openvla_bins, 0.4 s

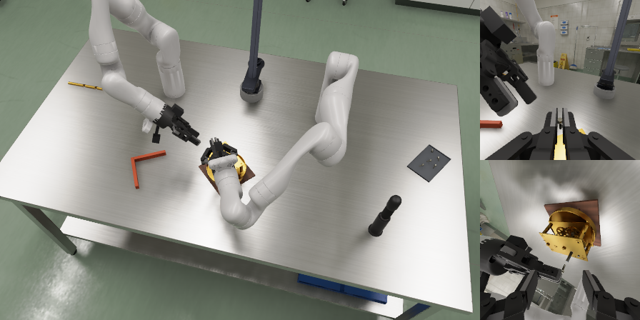R -157 -80 1326, 75 52 40, -16 -45 88, 60. L -85 -54 1327, -26 -68 68, 96 -25 12, 6. Camera 1235, -1 -56 -83

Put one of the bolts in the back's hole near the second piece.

128 128 128 128 128 128 181 115 141 148 132 124 133 0
